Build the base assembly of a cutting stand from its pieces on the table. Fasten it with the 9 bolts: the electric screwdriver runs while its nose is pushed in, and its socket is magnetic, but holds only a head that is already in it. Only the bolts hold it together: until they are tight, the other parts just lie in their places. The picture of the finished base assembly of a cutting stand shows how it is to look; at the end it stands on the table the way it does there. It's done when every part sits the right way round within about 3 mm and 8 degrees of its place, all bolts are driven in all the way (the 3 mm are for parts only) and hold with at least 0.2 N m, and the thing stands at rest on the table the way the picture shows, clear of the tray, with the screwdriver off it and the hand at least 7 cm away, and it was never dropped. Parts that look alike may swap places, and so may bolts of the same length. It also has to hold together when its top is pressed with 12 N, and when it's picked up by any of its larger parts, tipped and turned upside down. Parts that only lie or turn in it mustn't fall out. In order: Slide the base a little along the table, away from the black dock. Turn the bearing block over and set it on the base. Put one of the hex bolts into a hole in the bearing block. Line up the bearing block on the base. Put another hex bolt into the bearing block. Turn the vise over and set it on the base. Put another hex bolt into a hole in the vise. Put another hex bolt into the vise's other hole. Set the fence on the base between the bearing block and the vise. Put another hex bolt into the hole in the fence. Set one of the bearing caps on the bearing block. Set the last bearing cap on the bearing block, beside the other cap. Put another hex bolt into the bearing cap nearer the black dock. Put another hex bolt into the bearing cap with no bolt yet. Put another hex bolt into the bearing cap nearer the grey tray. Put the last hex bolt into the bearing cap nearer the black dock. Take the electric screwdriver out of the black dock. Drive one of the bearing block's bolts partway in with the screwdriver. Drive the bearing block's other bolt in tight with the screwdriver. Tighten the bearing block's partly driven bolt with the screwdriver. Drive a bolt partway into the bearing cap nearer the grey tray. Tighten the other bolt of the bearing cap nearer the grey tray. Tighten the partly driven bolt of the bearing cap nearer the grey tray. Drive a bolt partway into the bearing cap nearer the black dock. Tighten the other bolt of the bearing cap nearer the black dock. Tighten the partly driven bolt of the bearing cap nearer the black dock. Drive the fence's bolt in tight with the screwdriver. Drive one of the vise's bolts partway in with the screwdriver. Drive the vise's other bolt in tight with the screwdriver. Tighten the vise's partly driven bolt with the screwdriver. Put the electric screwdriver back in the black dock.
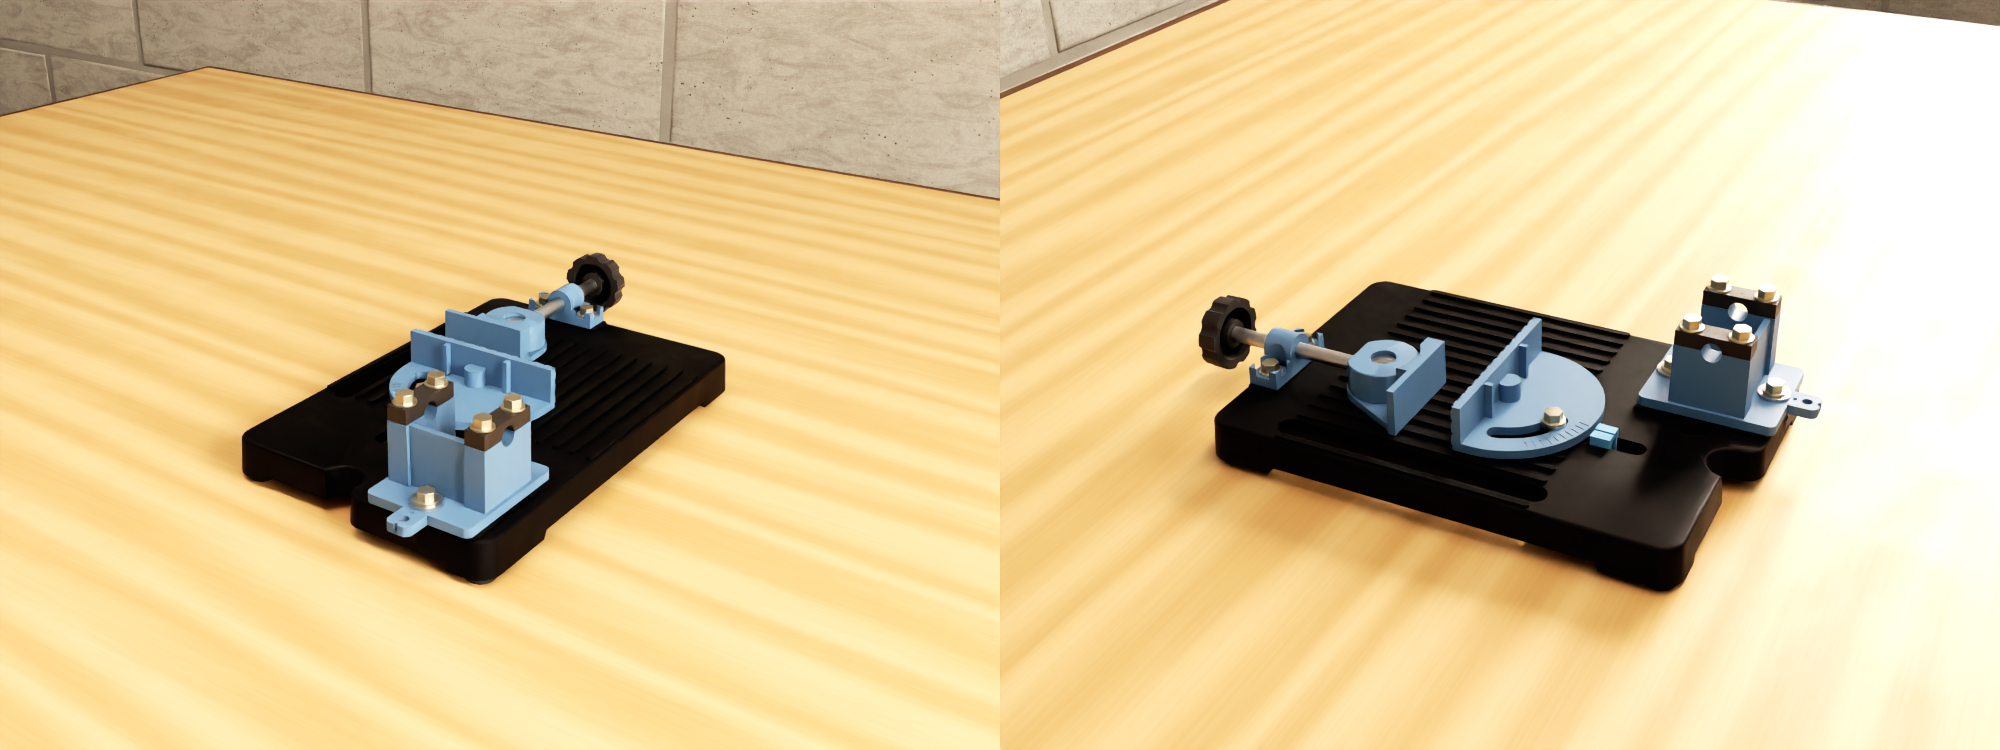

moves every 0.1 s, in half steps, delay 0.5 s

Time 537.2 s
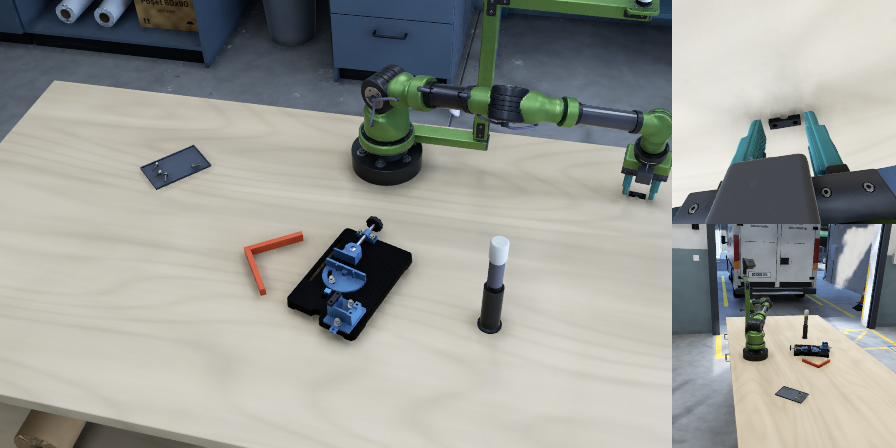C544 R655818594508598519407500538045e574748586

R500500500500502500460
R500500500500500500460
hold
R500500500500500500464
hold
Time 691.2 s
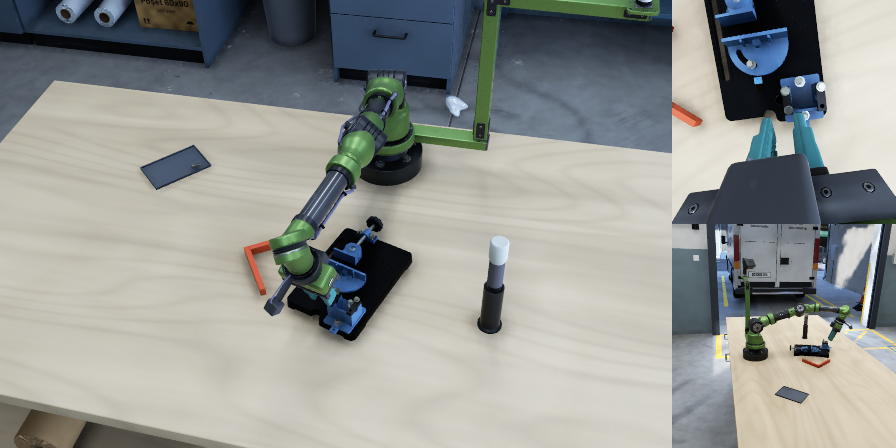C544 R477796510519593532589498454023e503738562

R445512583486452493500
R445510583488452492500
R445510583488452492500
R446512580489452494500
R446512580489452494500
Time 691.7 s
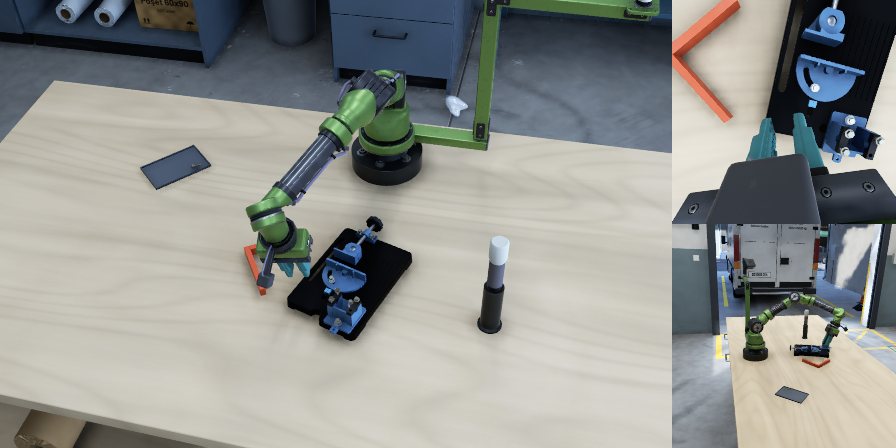C544 R465798528516595527598486490023e505723570

R447512582489452494500
R446510584487452494500
R447510582488452496500
R447510582490452496500
R446512580490450496500
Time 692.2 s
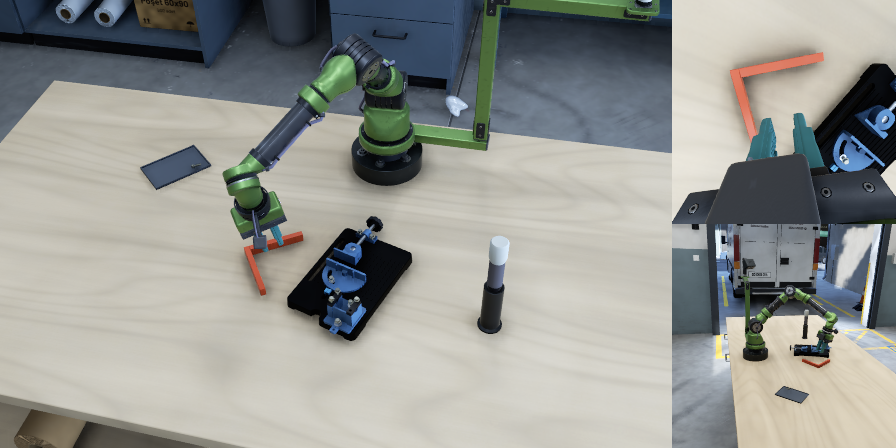C544 R449802553512597521589480541023e497710583

R444512581490450497500
R446512580490452497500
R447510582490452497500
R447510582491450499500
R446510580492450501500
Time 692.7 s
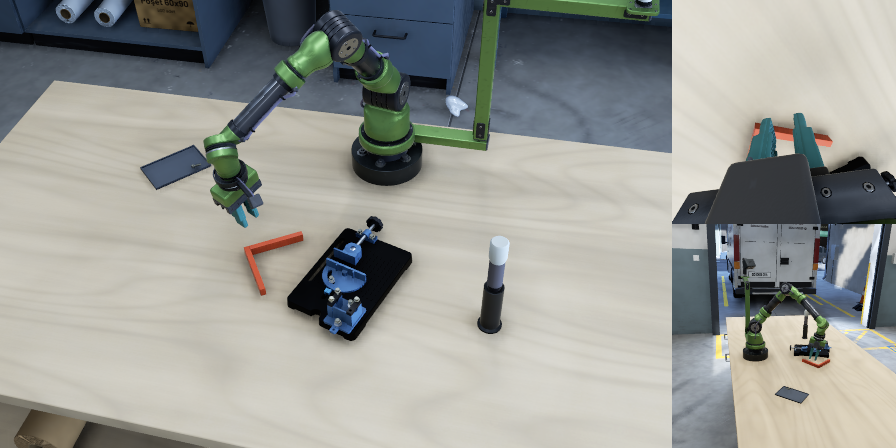C544 R434805576509598515560483578023e487705595

R446512580492450501500
R447512582492450501500
R447512582494450500500
R446512580494450500500
R448510575493454503500e462520535
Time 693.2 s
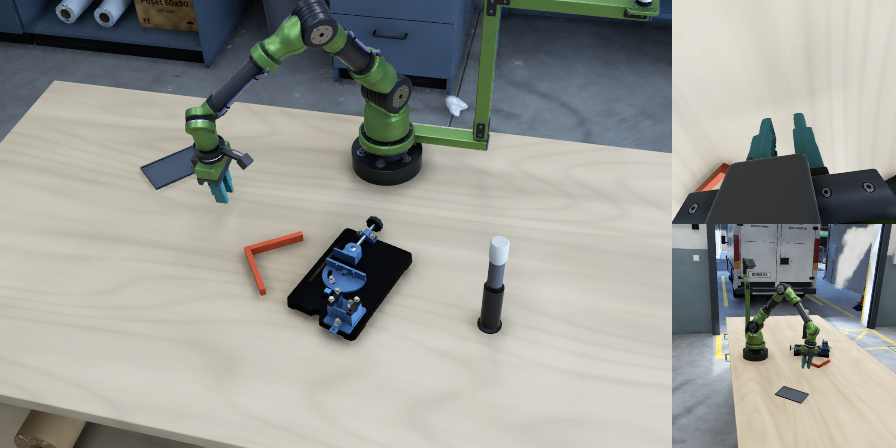C544 R419808599505599509517490598023e476705606

R452508569493458503500e468522522
R459508560494462502500e470522516
R466506550497468503500
R479504532499480503500e485512510
R492502512
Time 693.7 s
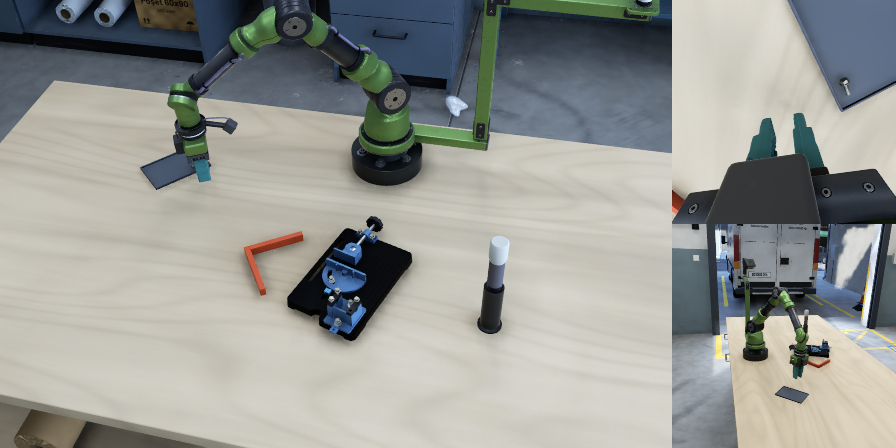C544 R404812621502600503471497596023e465709618

hold
R500500500
hold
hold
hold
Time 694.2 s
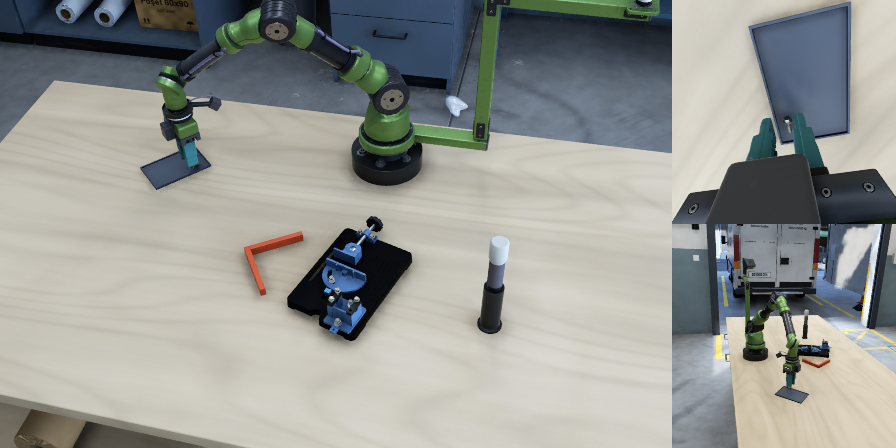C544 R396813634500600500446500584023e460714622

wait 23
R500504500500498500493
R499516498
R499524498e491514489
R499520498
R498514501e495510487
R500514500
R500510500
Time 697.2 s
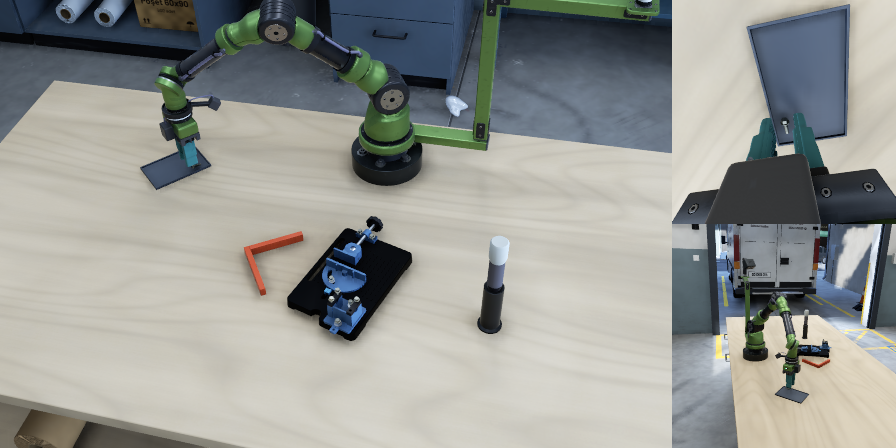C544 R395814634500600500445500584022e460714621

hold
R500502500
R500500500500500500484
hold
hold
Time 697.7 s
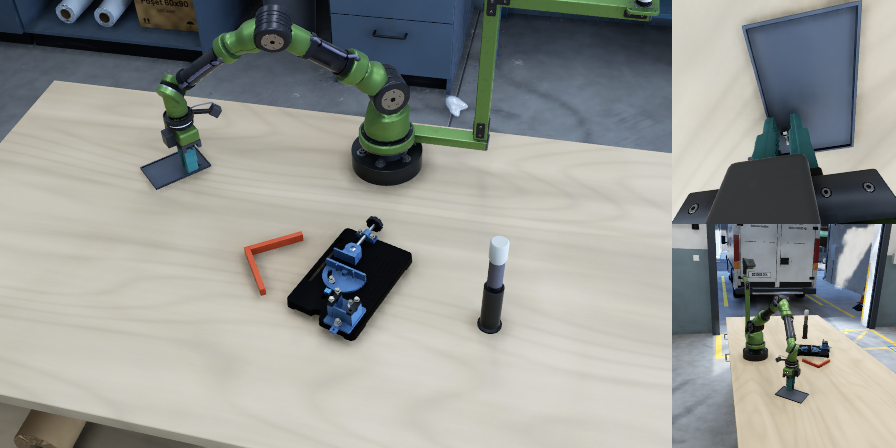C544 R395819634500600500445500584016e457717619

hold
hold
hold
hold
hold
hold
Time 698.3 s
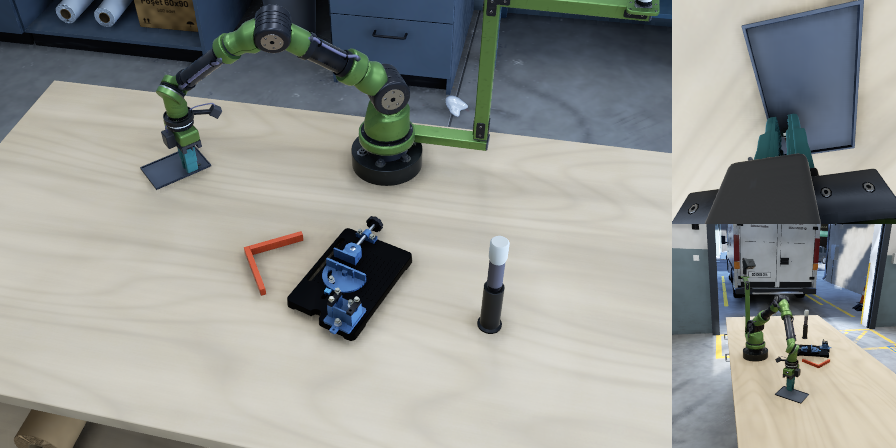C544 R395819634500600500445500584011e457717619

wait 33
R500492500e504500488
R501478497500498500500e510496481
R508472488500488500500
R516476476500474500500
R524486462500462500500
R528496452500452500500
R533504448500446500500
R535506447500444500500
R534504445500444500500
R536504445499444498500
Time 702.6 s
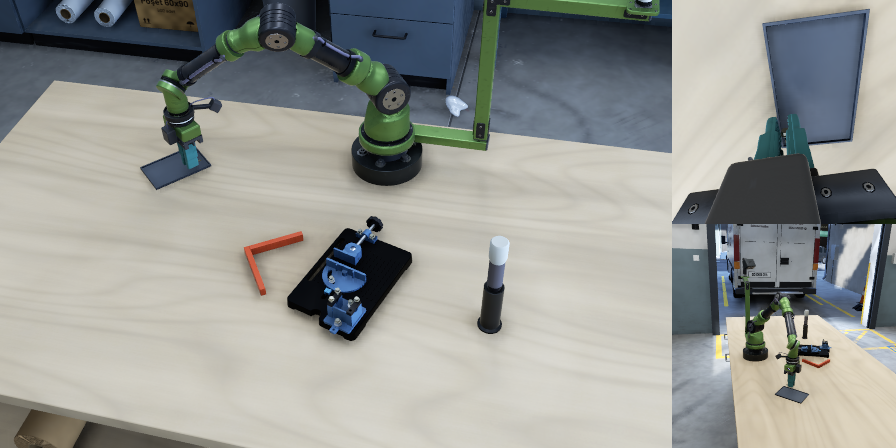C544 R398814630500600500434500575011e462713616

R533504448499446498500
R530504451500450500500
R525506460500458500500
R520506468500468500500
R511510480500480500500
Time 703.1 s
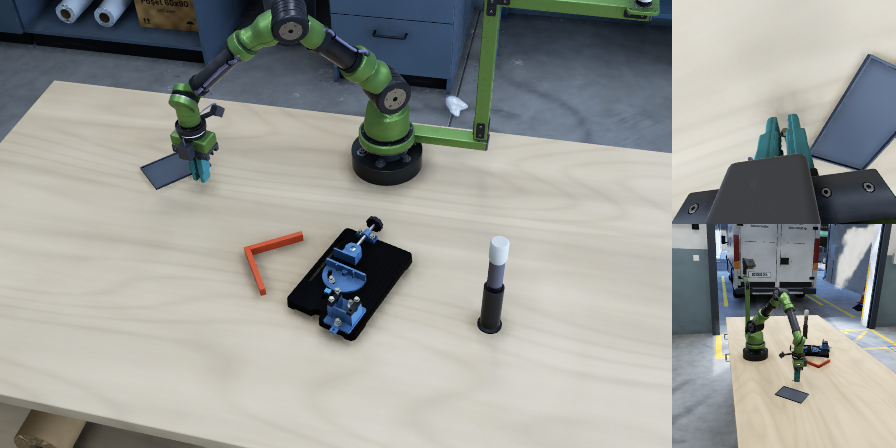C544 R407815616500600500405500533011e468708614

R505518491500492500500
R502520499
R500516500
R500510500500500500500
hold
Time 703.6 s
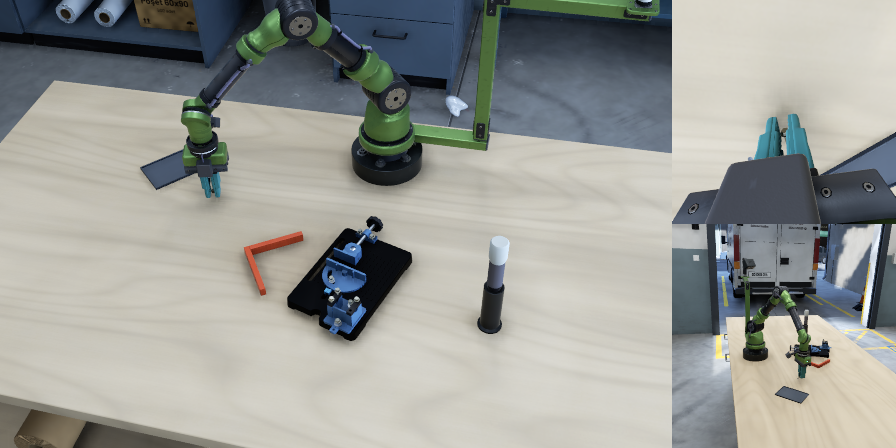C544 R413816605500600500400500495011e471707613

hold
hold
hold
hold
hold
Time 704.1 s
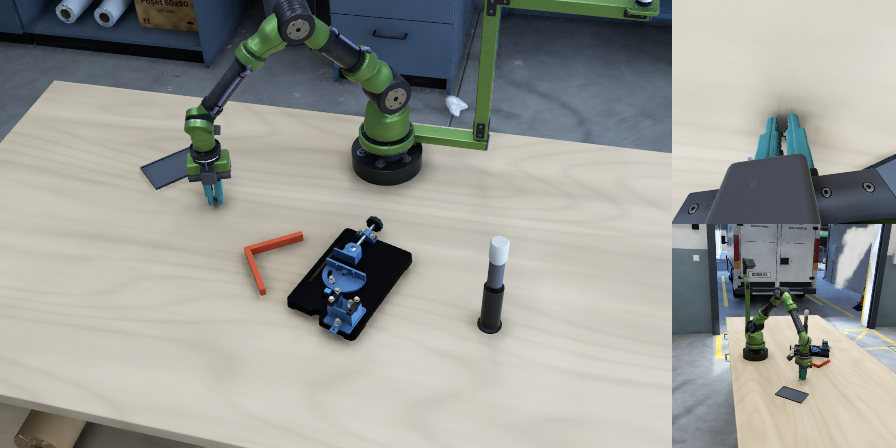C544 R414820604500600500400500491011e469708612

hold
hold
R501502502500500500514
R500500500500500500505
hold
hold
hold
R500500500
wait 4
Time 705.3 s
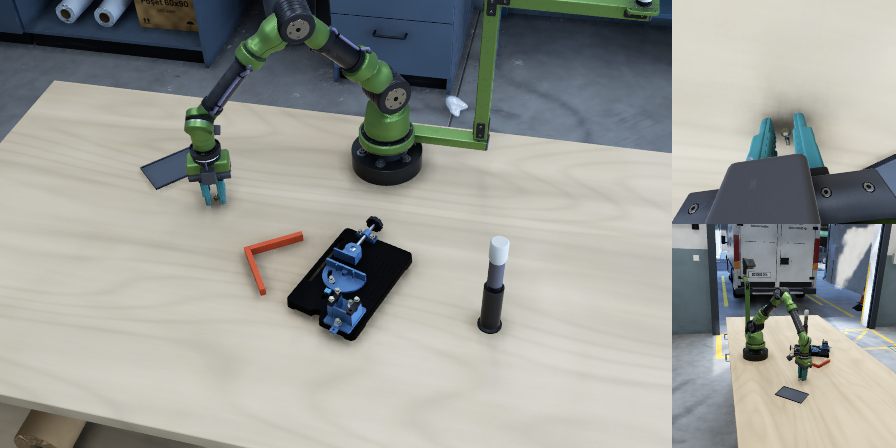C544 R414820604500600500400500491016e469708612

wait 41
R500498500502500499507
R500492500509500501500
R501488502520500501500
R501488502536500503500
R501492502547500505500
R500494500553502504500
R498494501558502505500
R500494500558500505500
R499492498556500505500
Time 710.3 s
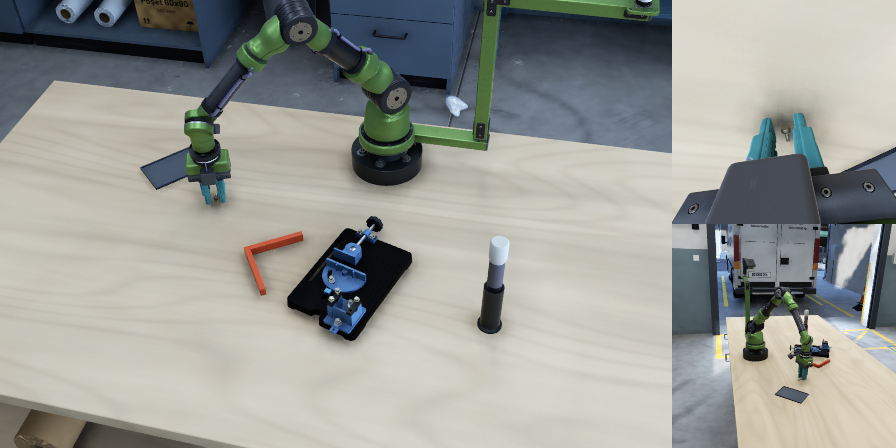C544 R414818604500599511400501491023e471709605

R499490498553500504500
R501490497549502504500
R501494497540502503500
R499496498527500502500
R500498500513500501500
